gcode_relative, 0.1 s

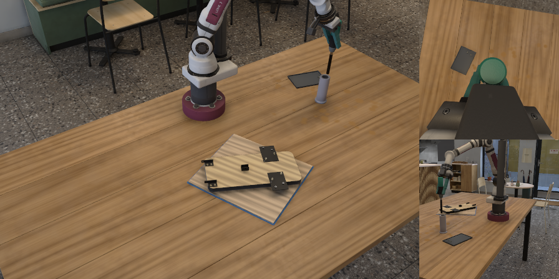R 225 430 259, -2 50 -87, 100 4 0, 30. Camera 1183 -754 1045, -63 42 -65, 55 83 0

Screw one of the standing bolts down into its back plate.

G91 G1 X3.4 Y-2.1 Z2.2 A0.0 B0.0 C0.0 S0.0
